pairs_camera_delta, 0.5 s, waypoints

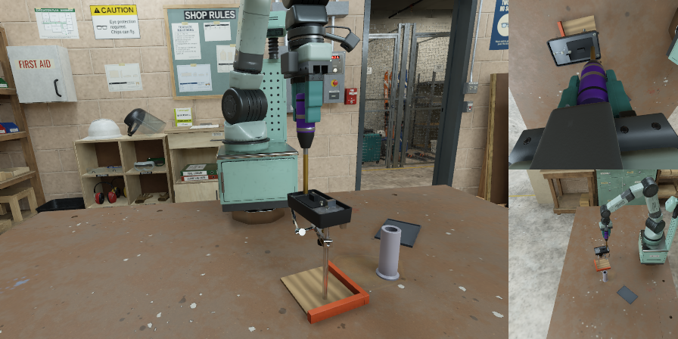R 101 -105 528, 5 97 24, -35 -21 91, 36. Camera 391, -4 -97 -24

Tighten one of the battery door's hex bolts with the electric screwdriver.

position x=+0 y=+1 z=+0 rotation rx=+0.1 ry=-0.2 rz=+0.4 grip=-10
